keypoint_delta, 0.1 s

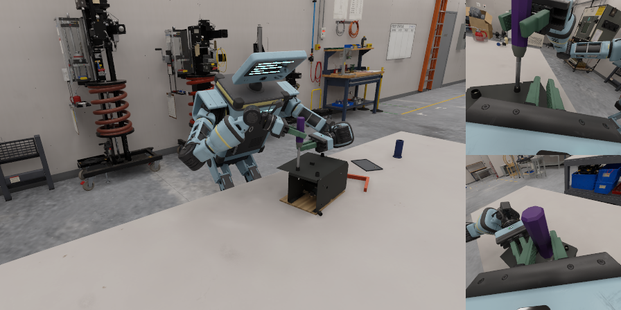R 257 319 1069, 93 38 -4, -4 0 -100, 27. L 271 399 1140, -94 13 -32, -33 0 95, 14. Base. Camera 624, -1 35 94, 100 4 0

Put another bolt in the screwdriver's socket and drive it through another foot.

R500501500499499473501499527 L500500500500500500500500500 B500500500
